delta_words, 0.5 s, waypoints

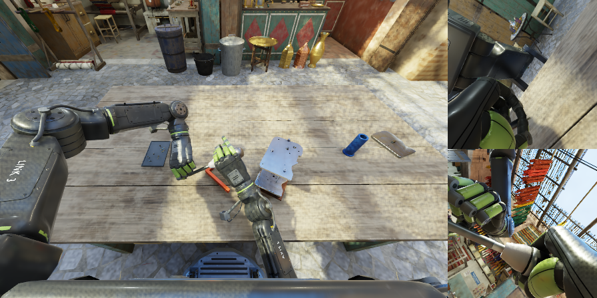R -17 415 341, -28 14 95, -50 -87 -2, 0, tips 15 41 122, 21 47 124, 5 48 122, -12 47 122, -27 88 110. L -125 493 290, 31 92 -23, 11 20 97, 0, tips 18 -39 106, 20 -52 108, 6 -45 63, -11 -43 56, -22 -41 51. Base. Head 0 50. Camera 579, 0 77 64, 100 0 0

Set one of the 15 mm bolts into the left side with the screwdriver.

R right 0 tipaway 0t509523490i497477486m500499499l500500500 L left 3 tipnear 1 cw 2 tipleft 2t500495497i500504497m500500500r500500500l500500499 B500500500
